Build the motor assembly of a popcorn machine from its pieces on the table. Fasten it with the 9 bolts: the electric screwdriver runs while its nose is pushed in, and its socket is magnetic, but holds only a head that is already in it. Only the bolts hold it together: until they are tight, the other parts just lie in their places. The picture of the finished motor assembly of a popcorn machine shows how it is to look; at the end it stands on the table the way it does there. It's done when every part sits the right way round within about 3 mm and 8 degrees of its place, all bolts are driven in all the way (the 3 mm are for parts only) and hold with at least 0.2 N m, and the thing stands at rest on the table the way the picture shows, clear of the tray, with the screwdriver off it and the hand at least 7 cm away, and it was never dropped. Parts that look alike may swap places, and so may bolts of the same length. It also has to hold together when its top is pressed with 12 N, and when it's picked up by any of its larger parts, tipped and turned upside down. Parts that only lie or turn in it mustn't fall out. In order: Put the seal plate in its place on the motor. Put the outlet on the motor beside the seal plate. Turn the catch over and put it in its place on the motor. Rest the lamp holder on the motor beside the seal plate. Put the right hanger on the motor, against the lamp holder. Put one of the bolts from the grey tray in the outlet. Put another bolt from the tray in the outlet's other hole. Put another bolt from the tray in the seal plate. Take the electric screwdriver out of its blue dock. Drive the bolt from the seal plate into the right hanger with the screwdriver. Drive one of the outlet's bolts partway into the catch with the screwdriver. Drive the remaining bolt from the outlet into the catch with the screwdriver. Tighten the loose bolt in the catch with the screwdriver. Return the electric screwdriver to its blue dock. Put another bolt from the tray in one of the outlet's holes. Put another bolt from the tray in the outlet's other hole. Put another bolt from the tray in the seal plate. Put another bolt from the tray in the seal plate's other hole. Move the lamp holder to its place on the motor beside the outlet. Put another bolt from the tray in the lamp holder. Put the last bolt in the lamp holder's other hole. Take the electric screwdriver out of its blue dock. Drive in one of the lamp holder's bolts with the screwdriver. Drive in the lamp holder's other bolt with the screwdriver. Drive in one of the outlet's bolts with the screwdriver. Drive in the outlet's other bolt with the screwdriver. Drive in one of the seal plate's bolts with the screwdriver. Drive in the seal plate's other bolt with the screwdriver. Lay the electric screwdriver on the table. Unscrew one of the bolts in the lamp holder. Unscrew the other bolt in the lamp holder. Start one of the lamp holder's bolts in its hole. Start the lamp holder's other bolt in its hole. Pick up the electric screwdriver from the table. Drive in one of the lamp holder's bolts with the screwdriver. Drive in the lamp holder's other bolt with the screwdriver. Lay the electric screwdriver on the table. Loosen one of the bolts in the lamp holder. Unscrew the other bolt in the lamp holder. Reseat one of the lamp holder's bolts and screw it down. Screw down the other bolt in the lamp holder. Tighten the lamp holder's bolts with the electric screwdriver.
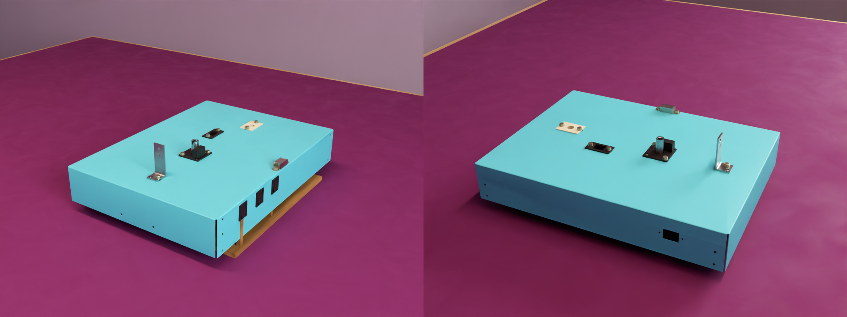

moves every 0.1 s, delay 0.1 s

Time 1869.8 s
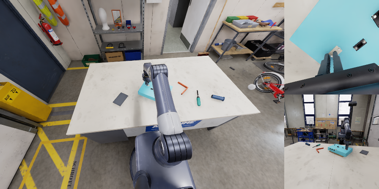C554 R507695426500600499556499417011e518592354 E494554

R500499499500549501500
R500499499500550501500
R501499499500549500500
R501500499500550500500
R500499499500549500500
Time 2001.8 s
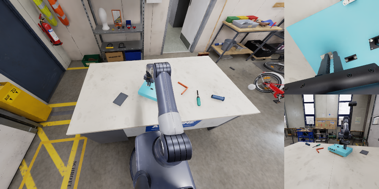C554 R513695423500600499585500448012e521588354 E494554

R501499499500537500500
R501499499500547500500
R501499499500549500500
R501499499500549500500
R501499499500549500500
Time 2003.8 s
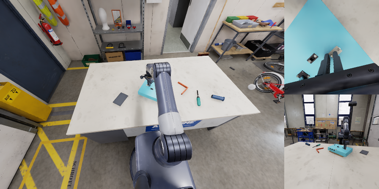C554 R513695423500600499447501585012e521588354 E494554

R501499499500548500500
R501500499500533500500
R501500500501513500500
hold
R500499499500500500500
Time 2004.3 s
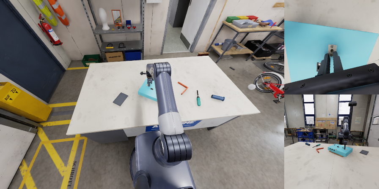C554 R513695423500600499503501600012e521588354 E494554

hold
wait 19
R501499499500500500488
hold
hold
hold
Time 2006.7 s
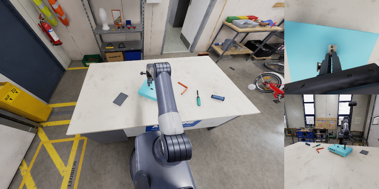C554 R513695423500600499502501600006e521588354 E494554

hold
hold
hold
hold
hold
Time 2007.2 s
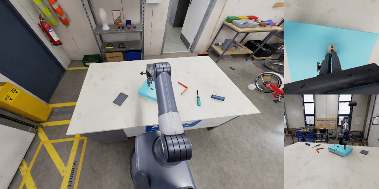C554 R513695423500600499502501600006e521588354 E494554

hold
hold
hold
R500499499500489500500
R500499499500469500500
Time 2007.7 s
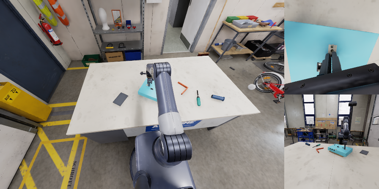C554 R513695423500600499502501600006e521588354 E494554

R500499499500455500500
R500499499500451500500
R500499499500450500500
R500499499500449500500
R500499498500449500500
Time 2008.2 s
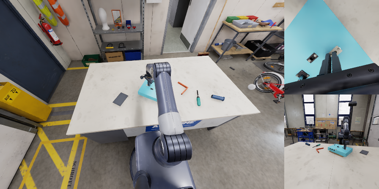C554 R513695423500600500424501565006e521588354 E494554

R500499498500451500500
R501499498500451500500
R501499498499450500500
R501499499499450500500
R501499499500450500500
